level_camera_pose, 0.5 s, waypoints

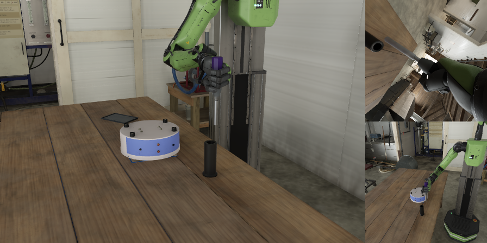R 72 217 1026, -48 13 -87, 88 14 -46, 0, tips 35 64 102, 19 37 69, 6 37 68, -9 33 64. Base. Camera 508, 0 31 95, 100 1 0
R518554506452513413588514454000t500500500i500500500m500500500r500500500 B500500500

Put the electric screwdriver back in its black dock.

R525561505451517414587515453000t499503499i501507489m499508489r499508488
